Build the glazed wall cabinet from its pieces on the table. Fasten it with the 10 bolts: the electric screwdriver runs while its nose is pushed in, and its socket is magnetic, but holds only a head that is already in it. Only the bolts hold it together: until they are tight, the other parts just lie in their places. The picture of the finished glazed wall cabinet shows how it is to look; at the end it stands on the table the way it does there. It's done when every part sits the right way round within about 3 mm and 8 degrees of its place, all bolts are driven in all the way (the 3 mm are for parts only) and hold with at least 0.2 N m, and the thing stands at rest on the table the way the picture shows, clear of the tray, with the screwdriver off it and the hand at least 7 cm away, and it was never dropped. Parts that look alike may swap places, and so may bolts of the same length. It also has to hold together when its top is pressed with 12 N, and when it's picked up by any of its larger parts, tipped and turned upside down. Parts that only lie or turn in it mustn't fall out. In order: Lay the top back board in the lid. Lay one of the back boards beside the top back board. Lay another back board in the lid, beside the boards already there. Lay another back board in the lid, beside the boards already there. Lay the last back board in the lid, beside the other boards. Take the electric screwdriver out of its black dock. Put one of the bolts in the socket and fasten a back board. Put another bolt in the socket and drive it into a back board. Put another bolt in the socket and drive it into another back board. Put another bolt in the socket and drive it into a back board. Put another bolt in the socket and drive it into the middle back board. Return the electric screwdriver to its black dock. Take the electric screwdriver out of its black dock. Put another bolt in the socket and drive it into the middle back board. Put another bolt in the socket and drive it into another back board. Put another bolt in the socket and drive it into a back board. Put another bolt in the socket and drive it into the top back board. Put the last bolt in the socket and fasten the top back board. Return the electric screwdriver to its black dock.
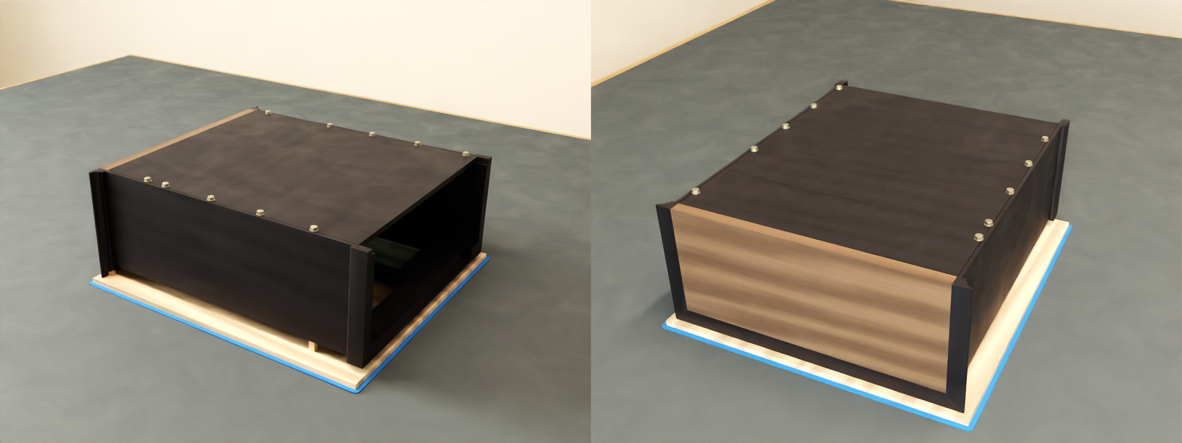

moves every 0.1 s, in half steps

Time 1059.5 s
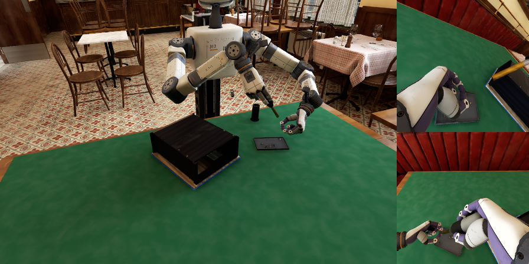C533 R564601466555581520504522403026t516522624i525562625m506564625r490543556l478542551e469603498 L588646475409540497488479597000t518461606i519448607m506456564r490458557l478459552e646617581

L498486501501502530500
L498488499499504529500
L498486499499504529500
L498486499499504529500
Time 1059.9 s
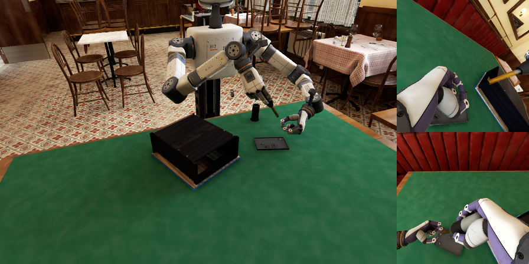C533 R564601466555581520504522403026t516522624i525562625m506564625r490543556l478542551e469603498 L588643475402521500495477597000t518461606i519448607m506456564r490458557l478459552e642623581

L498486501501502530500
L496488501501502530500
L496486501501502530500
L496486501500504527500
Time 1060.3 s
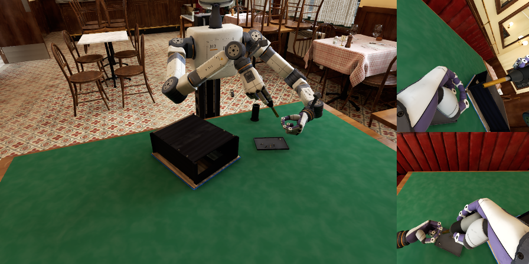C533 R564601466555581520504522403026t516522624i525562625m506564625r490543556l478542551e469603498 L587639475400501501501475597000t518461606i519448607m506456564r490458557l478459552e638628581

L490480499501502523500e487512494
L484474497500502519500t500497499
L482472497500502513500
L484476497
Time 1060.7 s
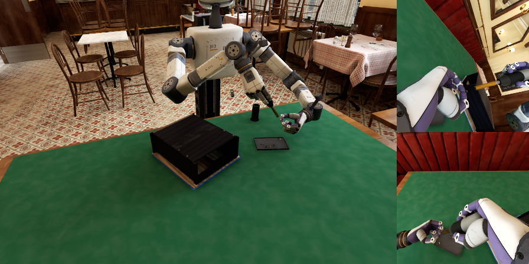C533 R564601466555581520504522403026t516522624i525562625m506564625r490543556l478542551e469603498 L584634475401487503506476597000t518461606i519448607m506456564r490458557l478459552e635630580

L490486499
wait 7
Rm499487494
hold
hold
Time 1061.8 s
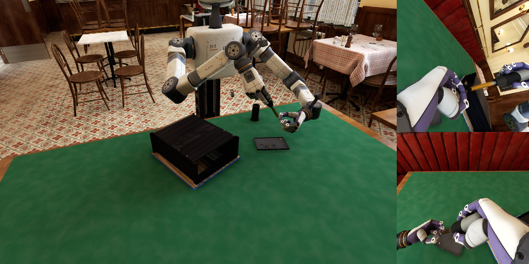C533 R564601466555581520504522403026t516522624i525562625m506564625r490543556l478542551e469603498 L583632475401487503506476597000t518461606i519448607m506456564r490458557l478459552e635630579

Ri497487496m500488495
hold
hold
Ri497487495
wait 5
Rt502523494
hold
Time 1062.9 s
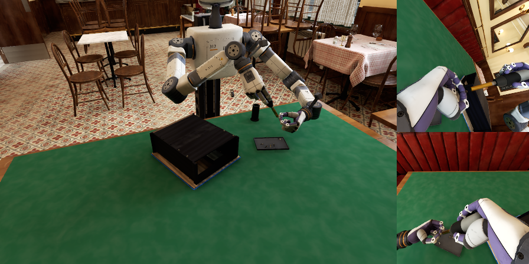C533 R564601466555581520504522403026t516522624i524562625m506564625r490543556l478542551e469603498 L583632475401487503506476597000t518461606i519448607m506456564r490458557l478459552e635630579

hold
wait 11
R500498500499500498500
R500496500495494496500 L498498499501502502500
R499496502490486497500 L497496497503506505500
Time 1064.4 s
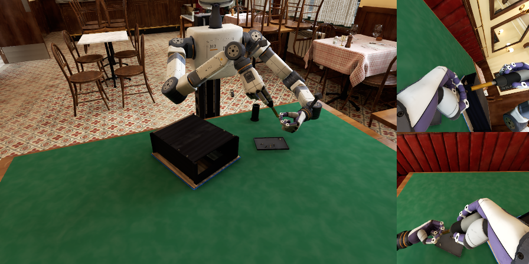C533 R564601466556581520504521402026t515522624i524562625m506564625r490543556l478542551e469604499 L583632475401487503507476597000t518461606i519448607m506456564r490458557l478459552e635630579

R498496501487480496500 L493496496504510507500
R498498501485478495500 L494496494506510508500
R498498501485478495500 L493496496505510510500
R499496502487480496500 L495496496504510507500
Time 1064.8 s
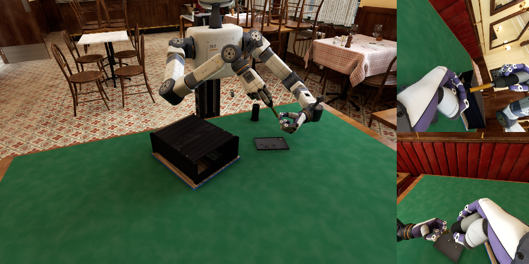C533 R564600466555581520518512402026t515522624i524562625m506564625r490543556l478542551e465606499 L582631474402481509514473595000t518461606i519448607m506456564r490458557l478459552e633630575

R499496502491486495500 L495496496503506505500
R499496502497494497500 L495494496
L496496499
hold
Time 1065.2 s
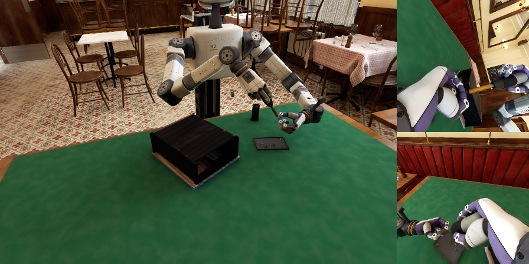C533 R564600466555581520526507404026t515522624i524562625m506564625r490543556l478542551e464606500 L581630473403478512518472594000t518461606i519448607m506456564r490458557l478459552e632630573

L498498499
hold
R500498500 L496498501
L497500503
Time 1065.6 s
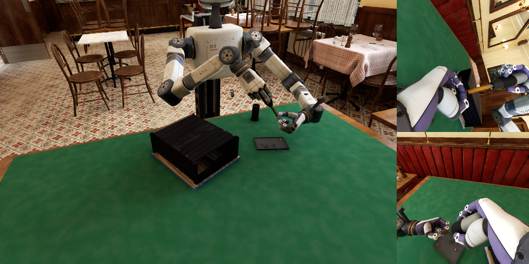C533 R564600466555581520526507404026t515522624i524562625m506564625r490543556l478542551e464606500 L580630473403478512518472594000t518461606i519448607m506456564r490458557l478459552e632630573

L497498503499502498500
L498498499498504493500
L500498500496506484500
L502498501496508478500
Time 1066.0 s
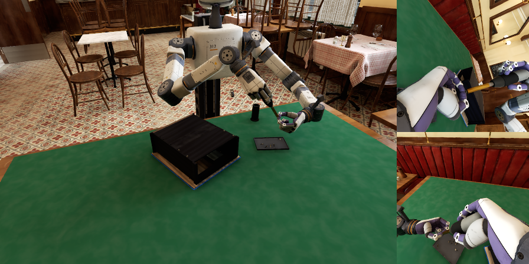C533 R564600466555581520526507404026t515522624i524562625m506564625r490543556l478542551e464606500 L580630474402485515519472594000t518461606i519448607m506456564r490458557l478459552e633628572

L504496499494510471500
L505496497493510469500
L503496497493512467500
L502496499493512467500e515458479
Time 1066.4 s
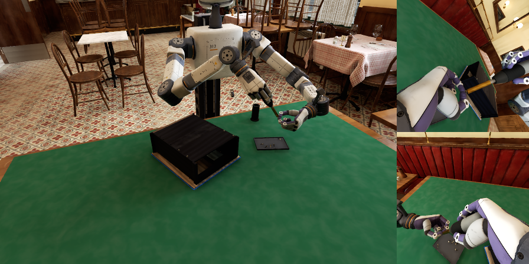C533 R564600466555581520526507404026t515522624i524562625m506564625r490543556l478542551e464606500 L581630473403507523520472594000t518461606i519448607m506456564r490458557l478459552e635622569

L502494499493510469500
L502494499492510470500
R499498502506508502500 L500494500491506474500
R498498501510514503500i498488496 L500496500492500479500
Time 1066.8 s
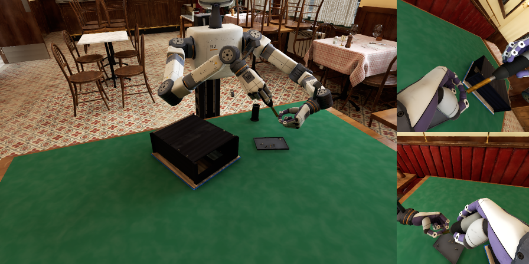C533 R564600466555581520523509403026t515522624i524562625m506564625r490543556l478542551e464606500 L581630473407527527519473594000t518461606i519448607m506456564r490458557l478459552e637615566

R499498502504506501500 L500496500495500488500
R499498502494490498500 L502498501502506499500
R500500500487480496500 L500500500508508507500
R498500499487480496500 L498500499509508511500
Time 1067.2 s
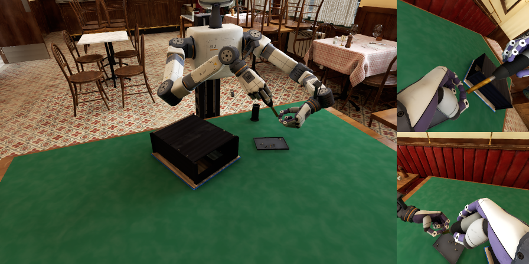C533 R564600467555581521529505404026t515522624i524562625m506564625r490543556l478542551e464607500 L582630473408527530522471593000t518461606i519448607m506456564r490458557l478459552e637613564

R500498500494492498500 L498498501504502507500
R500496500502504501500 L499498502499496502500
R502496501506508502500 L499498502496496499500
hold
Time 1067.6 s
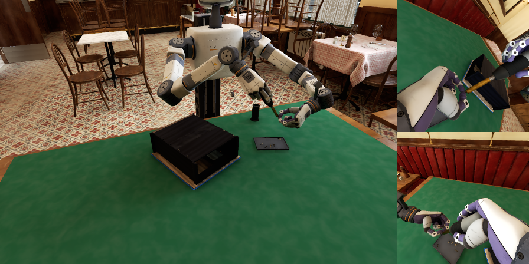C533 R564600467555581521528505404026t515522624i524562625m506564625r490543556l478542551e463607500 L582630474408525529522472593000t518461606i519448607m506456564r490458557l478459552e637614564

hold
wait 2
R499498502
hold
hold
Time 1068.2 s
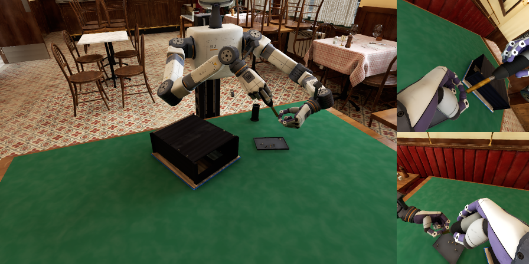C533 R564600466555581521528506404026t515522624i524562625m506564625r490543556l478542551e464607500 L581630473408525529522472593000t518461606i519448607m506456564r490458557l478459552e637614565

L500500500
L502502501t500498500m500500501r500500501l500500501
L504504501i500502499l500501501
L506506502t500499500m500500502r500501502
L506506502m500500502l501501501
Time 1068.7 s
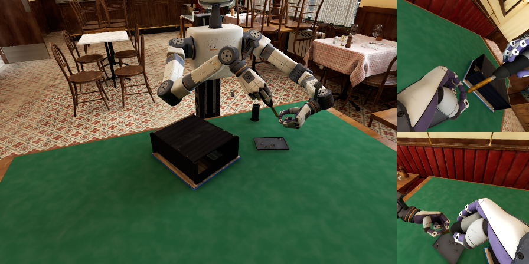C533 R564600467555581521528506404026t515522624i524562625m506564625r490543556l478542551e464607500 L582631474408525529522472593000t518461606i519448608m506456565r490458558l478459553e637614565

Lm500500502l501500501
Lm500500502r500500501l501500501
Lr500500501l500500501
Lr500500501
Ll500500501
Lm500500501r500500501
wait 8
